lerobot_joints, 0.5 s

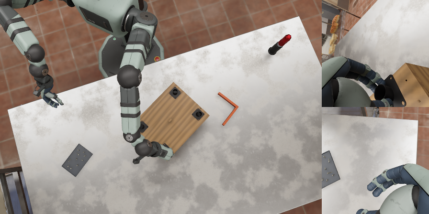R joints 131 14 62 98 52 -12 81, 544 14 259, 25 74 -62, 38 -66 -64, 30, tips 12 18 104, 20 61 105, 6 61 105, -8 34 55. L joints 122 13 -22 62 38 -50 29, 516 537 189, -24 -6 -97, -5 -100 8, 18, tips 13 -23 104, 20 -54 105, 5 -53 105, -8 -36 48. Torso joints 678. Base. Camera 508 515 1418, -14 -7 -99, -45 89 0
{"right_j1.pos": 131.3, "right_j2.pos": 13.8, "right_j3.pos": 61.5, "right_j4.pos": 98.0, "right_j5.pos": 52.1, "right_j6.pos": -12.3, "right_j7.pos": 81.3, "right_grip.pos": 37, "right_thumb_x.pos": 12.0, "right_thumb_y.pos": 18.2, "right_thumb_z.pos": 104.4, "right_index_x.pos": 19.7, "right_index_y.pos": 60.6, "right_index_z.pos": 105.3, "right_middle_x.pos": 5.7, "right_middle_y.pos": 60.7, "right_middle_z.pos": 104.8, "right_ring_x.pos": -8.4, "right_ring_y.pos": 33.9, "right_ring_z.pos": 55.3, "left_j1.pos": 121.7, "left_j2.pos": 13.4, "left_j3.pos": -21.5, "left_j4.pos": 61.7, "left_j5.pos": 37.7, "left_j6.pos": -49.7, "left_j7.pos": 28.9, "left_grip.pos": 22, "left_thumb_x.pos": 12.9, "left_thumb_y.pos": -23.1, "left_thumb_z.pos": 104.3, "left_index_x.pos": 19.8, "left_index_y.pos": -53.5, "left_index_z.pos": 105.3, "left_middle_x.pos": 5.3, "left_middle_y.pos": -53.2, "left_middle_z.pos": 105.1, "left_ring_x.pos": -8.2, "left_ring_y.pos": -35.7, "left_ring_z.pos": 47.8, "t1.pos": 677.6, "forward.pos": 0.0, "left.pos": 0.0, "turn_left.pos": 0.0}

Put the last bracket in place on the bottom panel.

{"right_j1.pos": 131.3, "right_j2.pos": 13.8, "right_j3.pos": 61.5, "right_j4.pos": 98.0, "right_j5.pos": 52.1, "right_j6.pos": -12.3, "right_j7.pos": 81.3, "right_grip.pos": 37, "right_thumb_x.pos": 12.1, "right_thumb_y.pos": 18.0, "right_thumb_z.pos": 104.4, "right_index_x.pos": 19.7, "right_index_y.pos": 60.7, "right_index_z.pos": 105.3, "right_middle_x.pos": 5.7, "right_middle_y.pos": 60.8, "right_middle_z.pos": 104.7, "right_ring_x.pos": -8.4, "right_ring_y.pos": 34.0, "right_ring_z.pos": 55.4, "left_j1.pos": 121.0, "left_j2.pos": 13.8, "left_j3.pos": -21.0, "left_j4.pos": 61.9, "left_j5.pos": 37.5, "left_j6.pos": -48.8, "left_j7.pos": 29.4, "left_grip.pos": 4, "left_thumb_x.pos": 13.1, "left_thumb_y.pos": -31.2, "left_thumb_z.pos": 102.5, "left_index_x.pos": 19.0, "left_index_y.pos": -49.3, "left_index_z.pos": 104.5, "left_middle_x.pos": 5.2, "left_middle_y.pos": -50.2, "left_middle_z.pos": 104.0, "left_ring_x.pos": -8.2, "left_ring_y.pos": -35.8, "left_ring_z.pos": 47.7, "t1.pos": 677.6, "forward.pos": 0.0, "left.pos": -0.1, "turn_left.pos": 0.0}
